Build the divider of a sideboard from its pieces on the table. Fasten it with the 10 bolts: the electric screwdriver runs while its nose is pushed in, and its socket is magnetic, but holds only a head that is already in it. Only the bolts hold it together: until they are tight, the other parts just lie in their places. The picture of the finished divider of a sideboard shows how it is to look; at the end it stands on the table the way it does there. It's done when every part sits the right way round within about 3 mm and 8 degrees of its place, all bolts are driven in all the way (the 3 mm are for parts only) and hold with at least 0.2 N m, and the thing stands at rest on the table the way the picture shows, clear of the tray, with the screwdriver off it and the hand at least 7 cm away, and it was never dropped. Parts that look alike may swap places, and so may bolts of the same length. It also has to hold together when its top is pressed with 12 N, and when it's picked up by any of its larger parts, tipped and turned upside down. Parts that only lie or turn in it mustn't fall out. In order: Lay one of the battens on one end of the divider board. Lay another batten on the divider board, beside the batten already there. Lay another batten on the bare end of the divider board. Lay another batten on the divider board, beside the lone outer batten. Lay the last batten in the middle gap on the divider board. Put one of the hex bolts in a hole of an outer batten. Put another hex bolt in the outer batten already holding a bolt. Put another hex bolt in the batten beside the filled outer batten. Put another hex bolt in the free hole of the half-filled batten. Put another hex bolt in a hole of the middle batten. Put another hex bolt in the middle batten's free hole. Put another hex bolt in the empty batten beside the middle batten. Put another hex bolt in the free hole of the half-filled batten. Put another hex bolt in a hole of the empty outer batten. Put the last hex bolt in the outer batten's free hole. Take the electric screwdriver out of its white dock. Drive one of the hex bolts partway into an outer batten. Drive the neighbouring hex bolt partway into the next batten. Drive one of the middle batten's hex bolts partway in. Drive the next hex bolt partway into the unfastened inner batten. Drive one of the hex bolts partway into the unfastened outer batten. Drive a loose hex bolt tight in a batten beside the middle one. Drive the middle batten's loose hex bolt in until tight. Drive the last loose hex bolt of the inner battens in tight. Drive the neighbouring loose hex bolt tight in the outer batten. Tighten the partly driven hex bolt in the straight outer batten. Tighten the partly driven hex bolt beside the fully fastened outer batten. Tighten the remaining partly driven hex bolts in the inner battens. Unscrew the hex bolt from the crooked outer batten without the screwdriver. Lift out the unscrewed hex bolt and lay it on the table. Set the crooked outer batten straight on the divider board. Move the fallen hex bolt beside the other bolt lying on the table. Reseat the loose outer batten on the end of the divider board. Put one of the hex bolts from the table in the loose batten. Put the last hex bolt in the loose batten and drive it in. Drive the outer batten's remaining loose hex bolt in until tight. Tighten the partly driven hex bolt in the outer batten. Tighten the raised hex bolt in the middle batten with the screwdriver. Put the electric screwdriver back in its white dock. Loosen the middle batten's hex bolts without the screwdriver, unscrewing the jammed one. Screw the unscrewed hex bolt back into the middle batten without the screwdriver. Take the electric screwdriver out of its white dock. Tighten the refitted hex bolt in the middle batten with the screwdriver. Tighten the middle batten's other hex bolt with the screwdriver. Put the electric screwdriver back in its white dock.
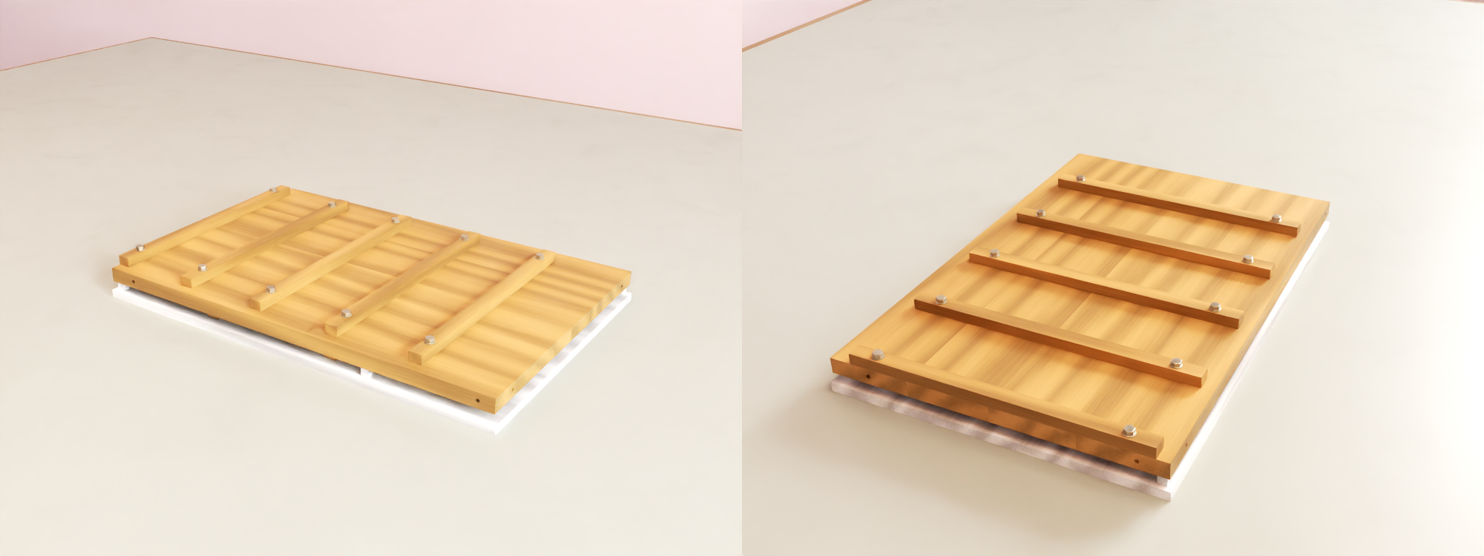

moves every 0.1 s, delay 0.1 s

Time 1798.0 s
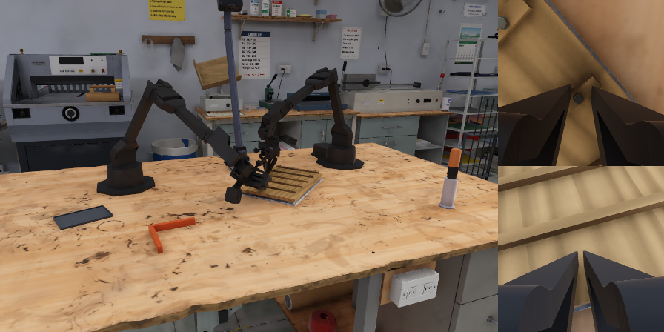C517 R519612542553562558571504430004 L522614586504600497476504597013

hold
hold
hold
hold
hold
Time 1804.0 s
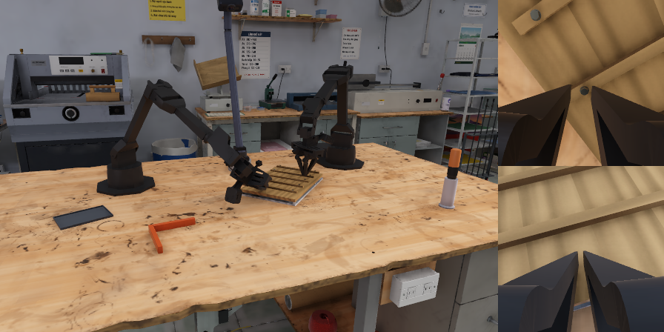C517 R519612542553562558571504430004 L556609568506600498459504591013

hold
hold
hold
hold
hold
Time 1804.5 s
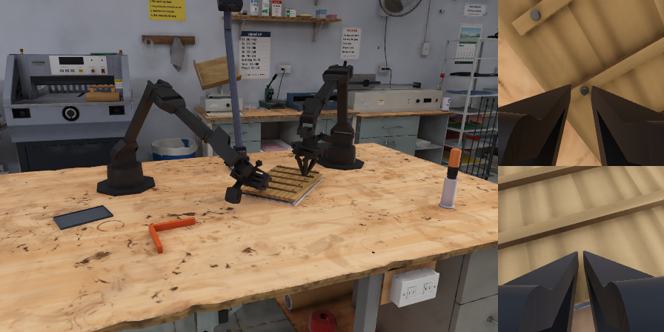C517 R519612542553562558571504430004 L556609568506600498459504591013

hold
hold
hold
hold
hold
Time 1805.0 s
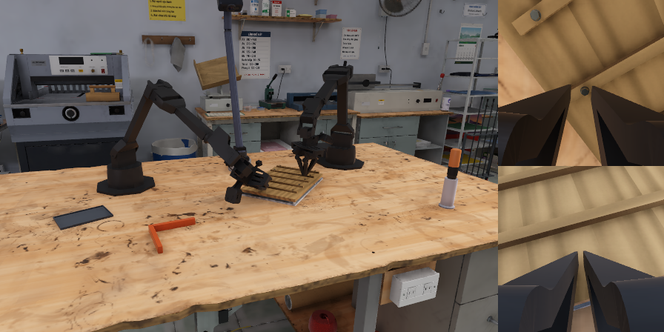C517 R519612542553562558571504430004 L556609568506600498459504591013

hold
hold
hold
hold
hold
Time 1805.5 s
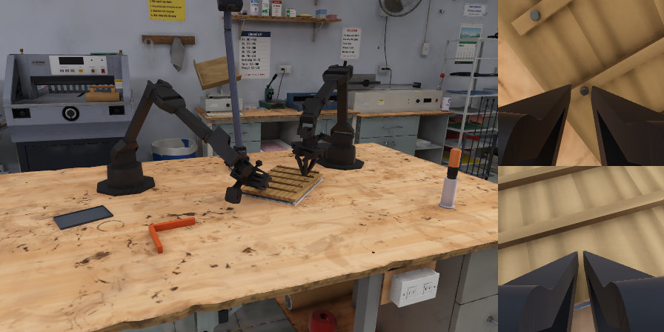C517 R519612542553562558571504430004 L557609568506600498459504591013

hold
hold
hold
hold
hold
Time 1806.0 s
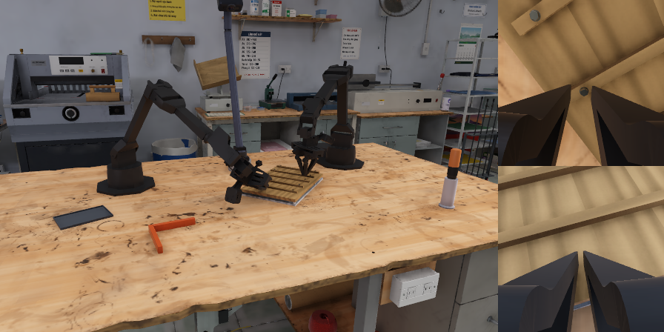C517 R519612542553562558571504430004 L557609568506600498459504591013

hold
hold
hold
hold
hold
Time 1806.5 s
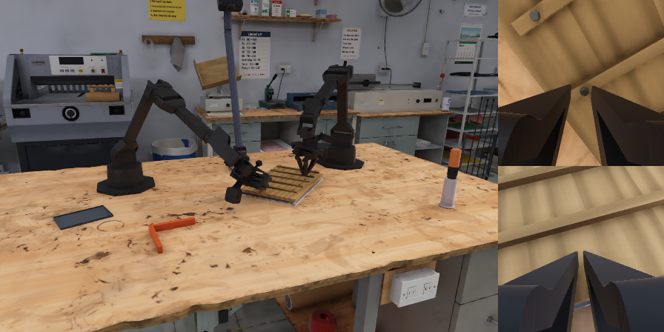C517 R519612542553562558571504430004 L557609568506600498459504591013

hold
hold
hold
hold
hold
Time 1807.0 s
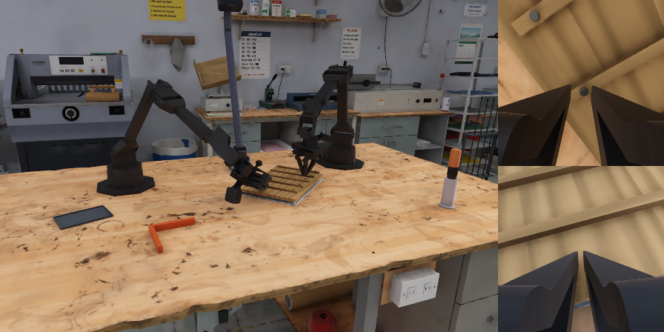C517 R519612542553562558571504430004 L557609568506600498459504591013

hold
hold
hold
hold
hold
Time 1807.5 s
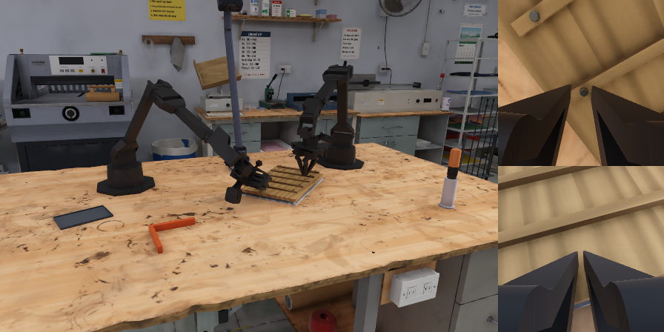C517 R519612542553562558571504430004 L557609568506600498459504591013

hold
hold
hold
hold
hold
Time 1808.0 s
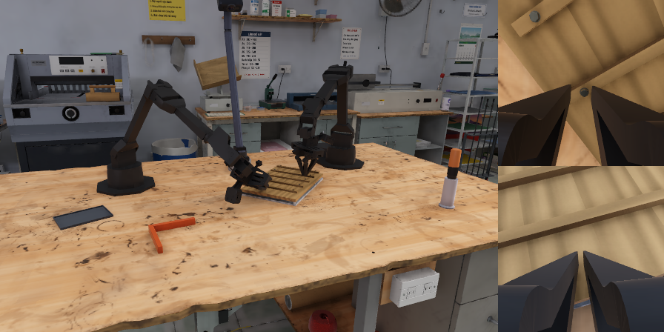C517 R519612542553562558571504430004 L557610568506600498459504591013

hold
hold
hold
L499498498
L499499499
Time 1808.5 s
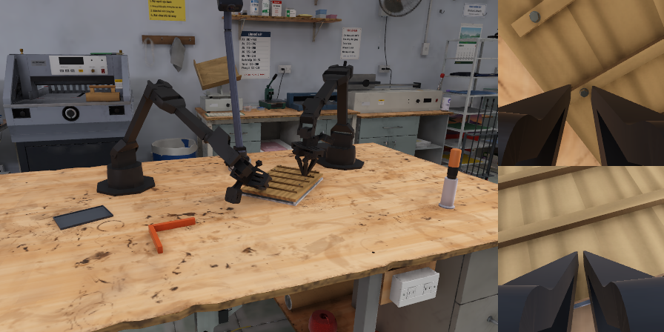C517 R519612542553562558571504430004 L557610568506600498459504591013

L498501499
L498503500
L498504500
L498505501
L498505501
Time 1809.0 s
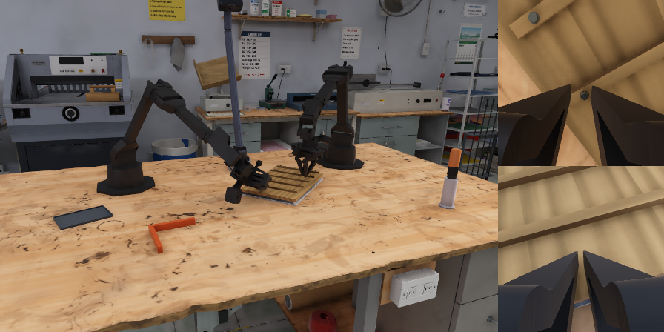C517 R519612542553562558571504430004 L556611568505600498459504591013

L498505501
L498504501
L498503501
L498501500
L498497499498500501500
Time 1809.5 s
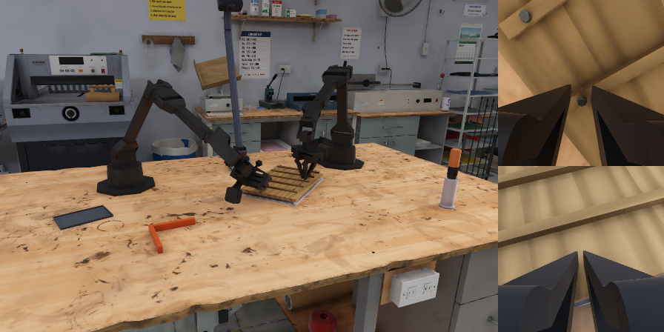C517 R519612542553562558571504430004 L556613568505600498459504591013

L498494498
hold
L498493498
hold
hold
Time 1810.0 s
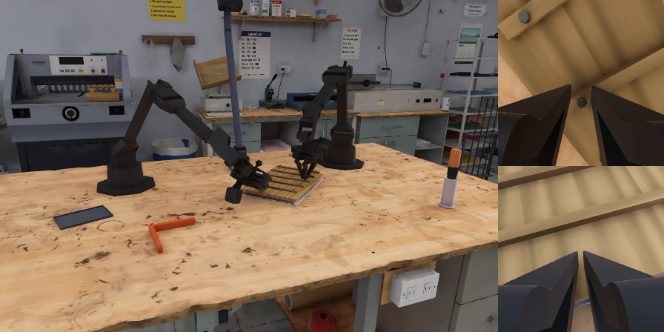C517 R519612542553562558571504430004 L556613568505600498459504591013

hold
hold
hold
hold
L498492498498500502500
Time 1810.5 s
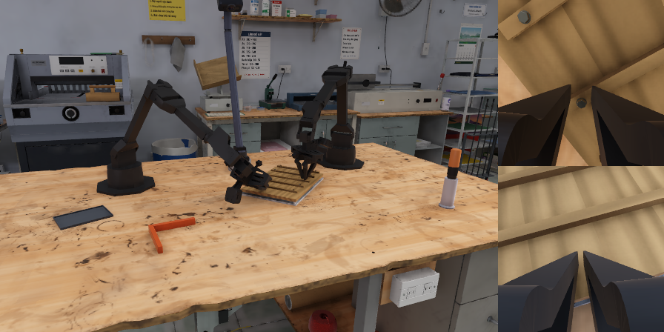C517 R519612542553562558571504430004 L556613568505600498459504591013

L498491498497500502500
L498490498
hold
L498490498
L497492498498500502500
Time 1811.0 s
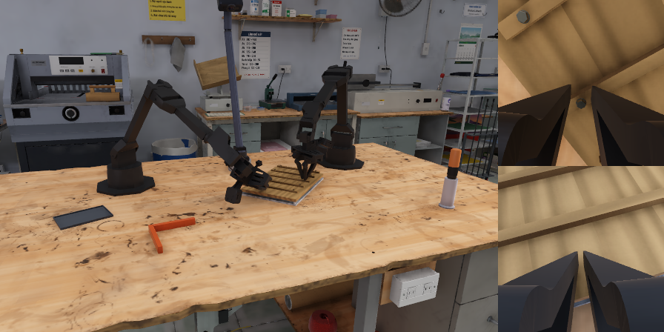C517 R519612542553562558571504430004 L556614568505600498459504591013

L497492497
hold
hold
hold
hold
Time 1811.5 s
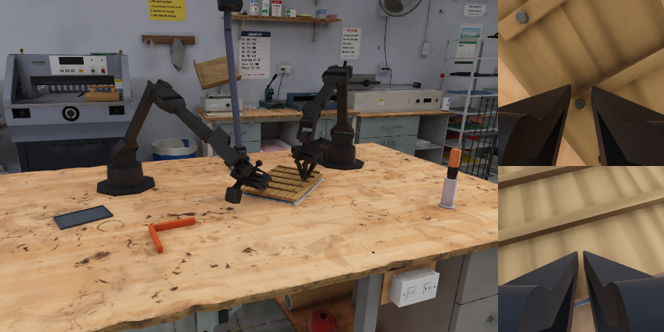C517 R519612542553562558571504430004 L556614568505600498459504591013

hold
hold
hold
hold
L498492497498500501493
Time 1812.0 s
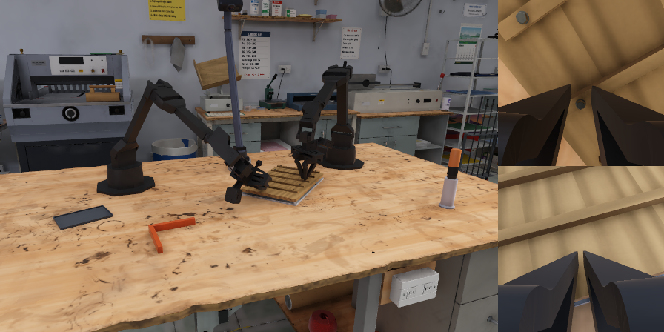C517 R519612542553562558571504430004 L556614568505600498459504591013

hold
hold
hold
hold
L498493497498500502497
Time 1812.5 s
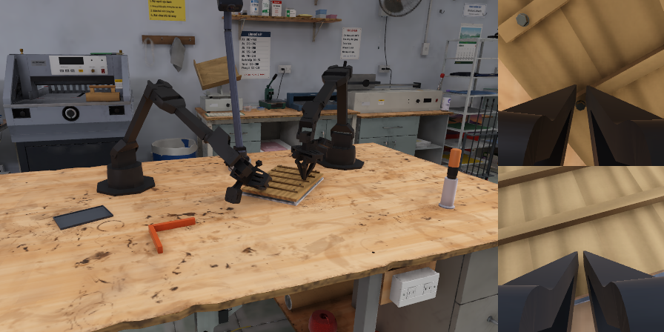C517 R519612542553562558571504430004 L556613568505600498459504591007

hold
hold
L497492497498499502507
L497492497498500501506
hold
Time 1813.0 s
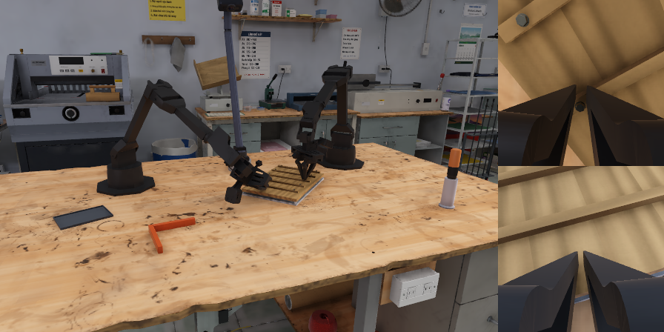C517 R519612542553562557571504430004 L556614568505600498459504591007

L497492497498500501504
hold
L497492496498500502507
L498492496498500502506
L500493496498499501514
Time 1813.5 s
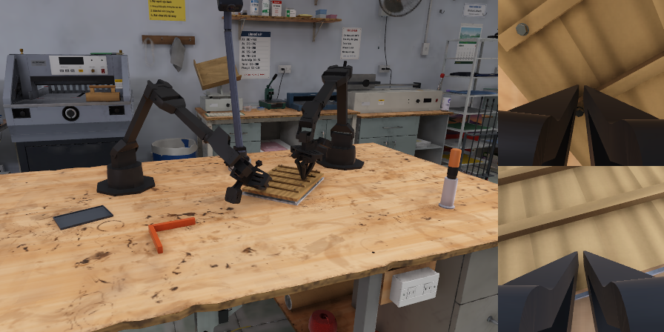C517 R519612542553562558571504430004 L556613569505600498459504591003

L499493497498499501505
R503490499499500498500 L498494497498500501500
hold
hold
hold
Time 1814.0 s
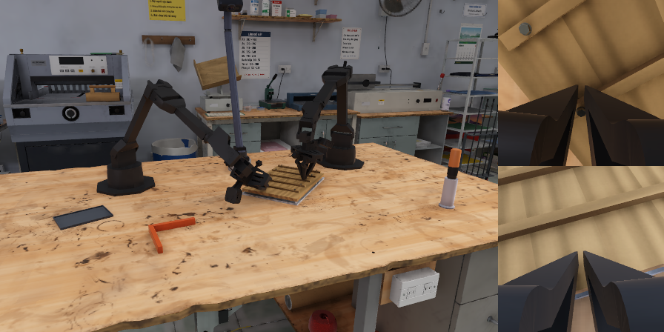C517 R519612542553562558571504430004 L556613568505600498459504591004

hold
hold
L498494498498501501510
hold
hold
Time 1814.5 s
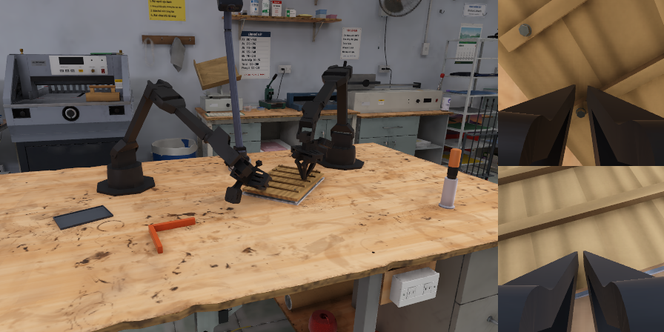C517 R519612542553562558571504430004 L556613568505600498459504591012

hold
hold
hold
hold
hold
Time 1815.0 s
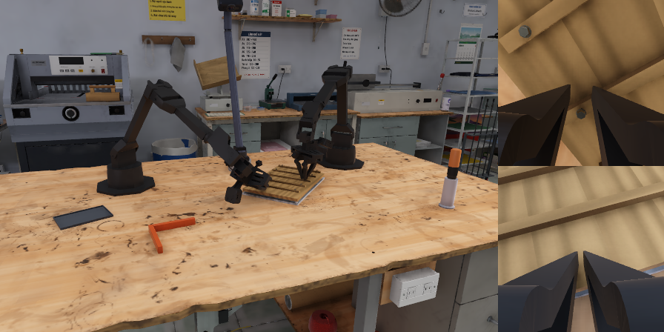C517 R519612542553562558571504430004 L556613568505600498459504591014

hold
hold
hold
hold
hold
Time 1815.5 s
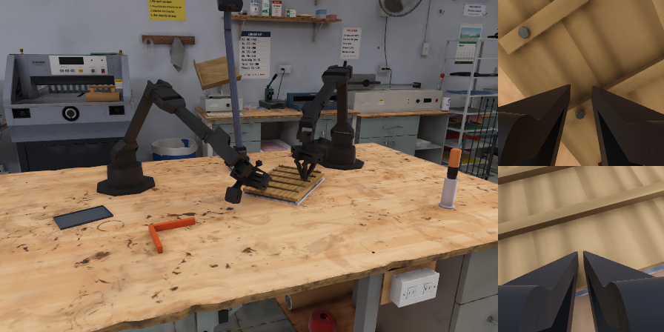C517 R519612542553562558571504430004 L556613568505600498459504591014

hold
hold
R503491499
R501497499499500499500
R499504499500500501500
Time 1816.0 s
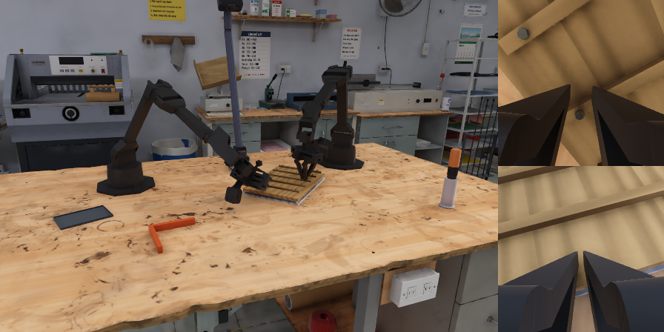C517 R519612542553562558571504430004 L556613568505600498459504591014

R498508499
R496511499499500502500
R496512499499500503500
hold
hold
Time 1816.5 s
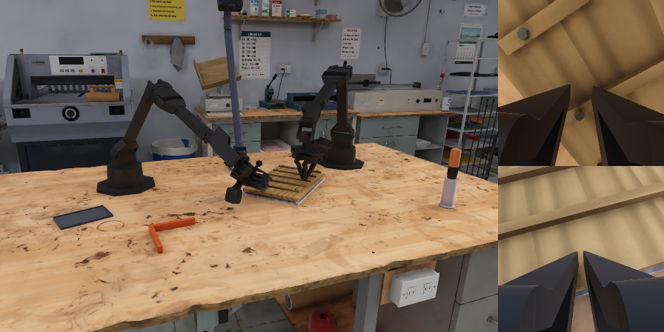C517 R519612542554562558571504429004 L556613568505600498459504591014

hold
hold
hold
hold
hold
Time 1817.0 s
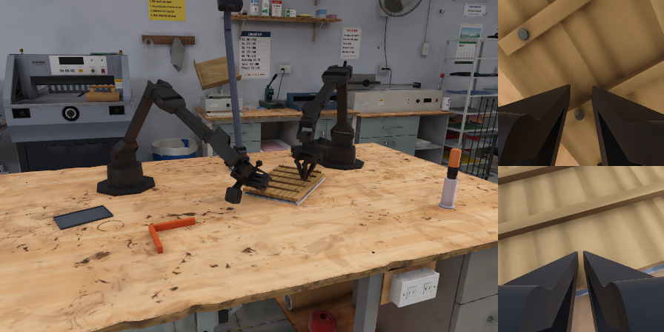C517 R519612542554562557571504429004 L556614568505600498459504591014

hold
hold
hold
hold
hold
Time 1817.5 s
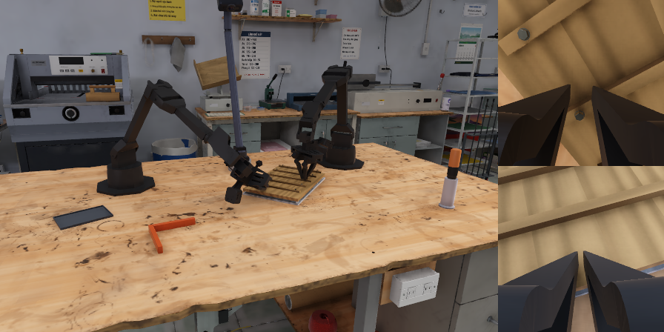C517 R519612542554562557571504429004 L556614568505600498459504591014

hold
hold
hold
hold
hold
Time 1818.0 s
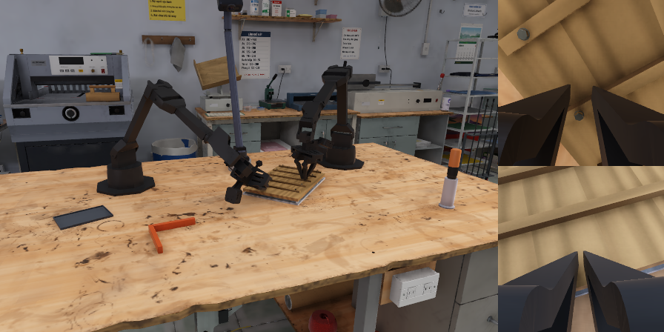C517 R519612542554562557571504429004 L556614568505600498459504591014

hold
hold
hold
hold
hold
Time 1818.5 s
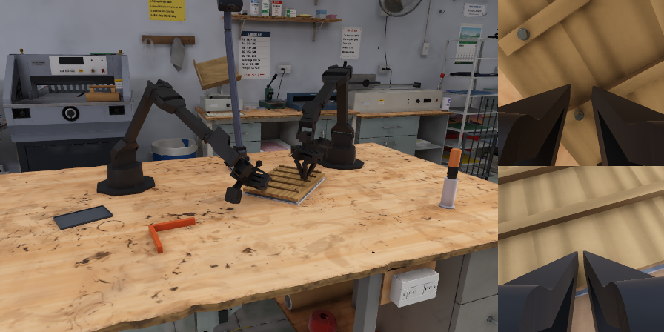C517 R519612542554562557571504429004 L556614568505600498459504591014

hold
hold
hold
hold
hold
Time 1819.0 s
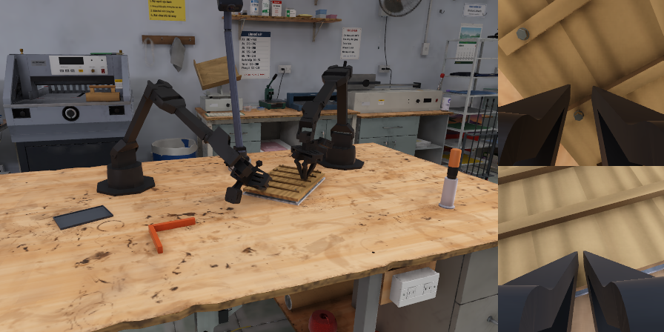C517 R519612542554562557571504429004 L556614568505600498459504591014

hold
hold
hold
hold
hold
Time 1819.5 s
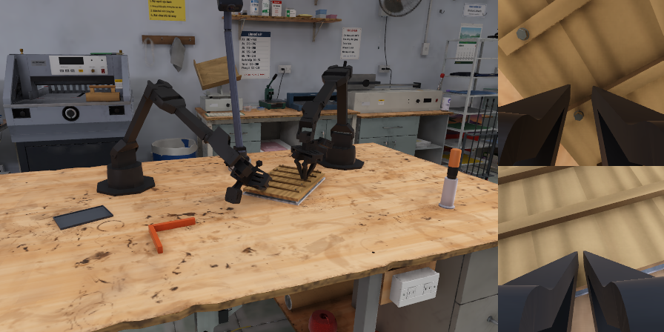C517 R519612542554562557570504429004 L556614568505600498459504591014

hold
hold
hold
hold
hold
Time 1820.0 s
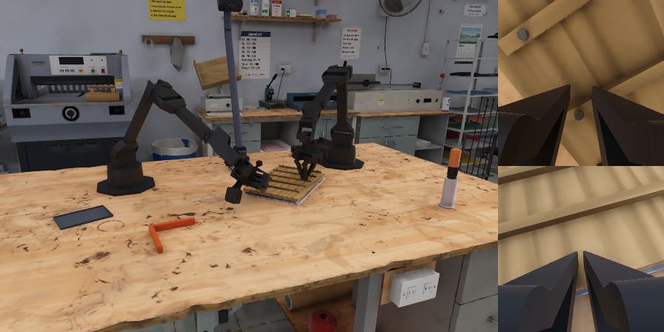C517 R519612542554562557570504429004 L556614568505600498459504591014

hold
hold
hold
hold
hold
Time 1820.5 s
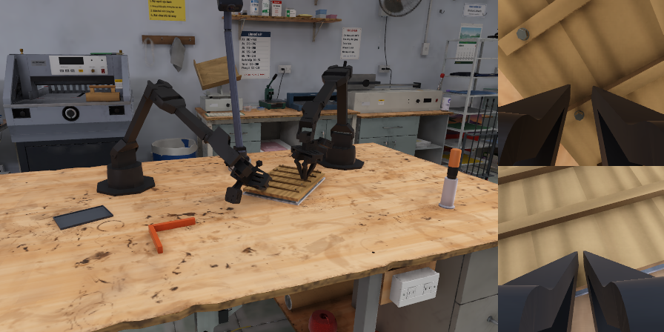C517 R519612542554562557570504429004 L556614568505600498459504591014

hold
hold
hold
hold
hold
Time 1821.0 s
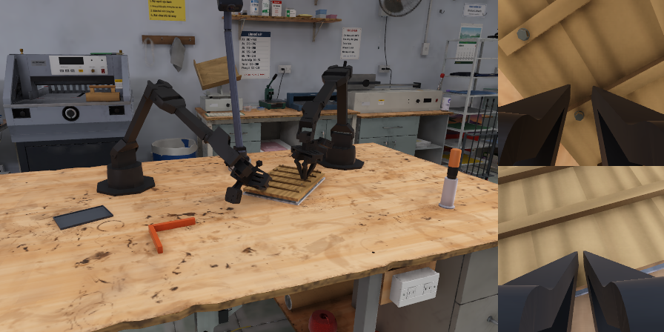C517 R519612542554562557570504429004 L556614568505600498459504591014

hold
hold
hold
L497490497498500502500
L496485496497500502503
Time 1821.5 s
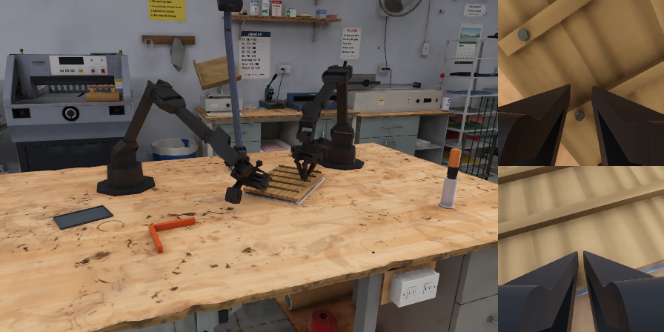C517 R519612542554562557570504429004 L556614568505600498459504591014

L496481496
L496477495497500502503
L496474495
L496474495
L497475495
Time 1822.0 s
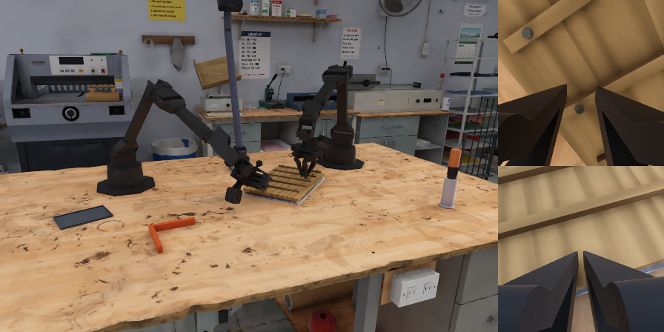C517 R519612542554562557570504429004 L556611568506600498459504591019

L497477495
hold
L497483495496500503504
hold
L497485496
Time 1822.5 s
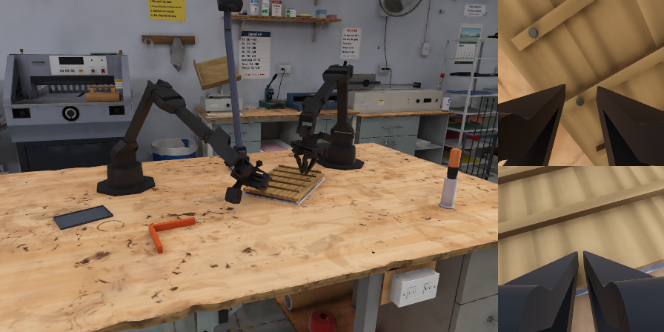C517 R519612542554562557570504429004 L556608568506600498459504591023

L497486496497500503497
hold
hold
hold
hold
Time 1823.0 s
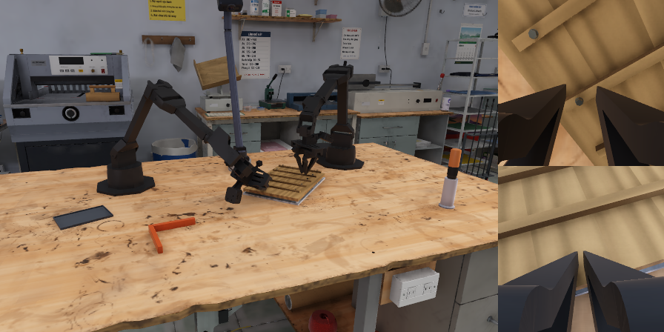C517 R519612542554562557570504429004 L556608568505600498459504591020

hold
hold
hold
hold
hold
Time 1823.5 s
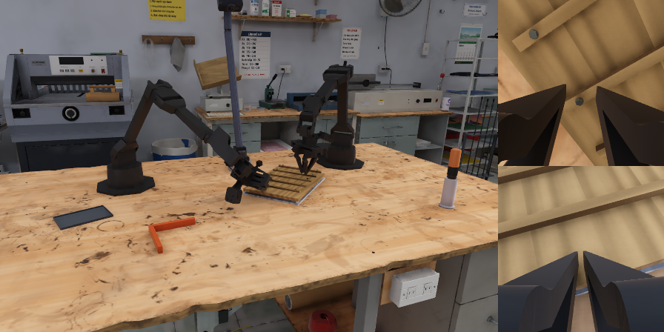C517 R519612542554562557570504429004 L556608568505600498459504591020

hold
hold
hold
L497487496497501502500
L498487496497504502500
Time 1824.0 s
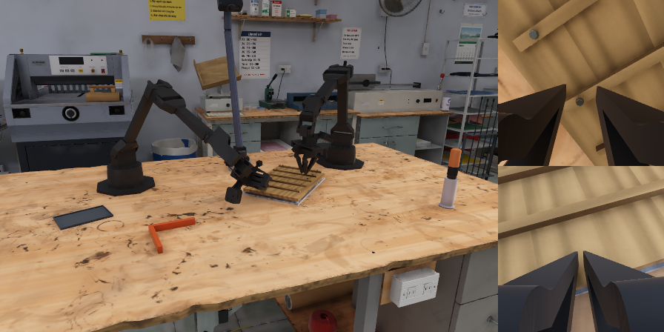C517 R519612542554562557570504429004 L556608568505600498459504591020

L499488497498513501500
L501490498499525500500
L502491499499537500500
L502491498499545500500
L501491498499549500500
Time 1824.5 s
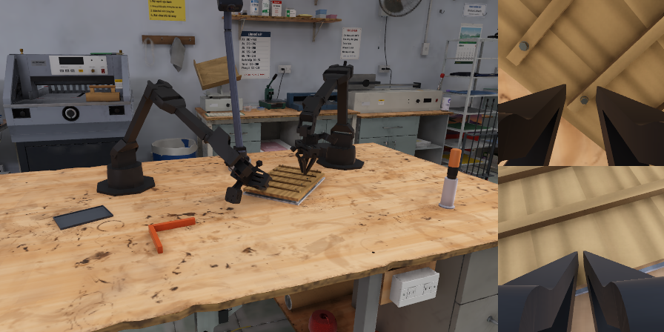C517 R519612542554562557570504429004 L556608569506600498489502599020

L501489497499550500500
L500489497499550500504
L500489498499550500500
L500489498499550500497
L500489498499550500500
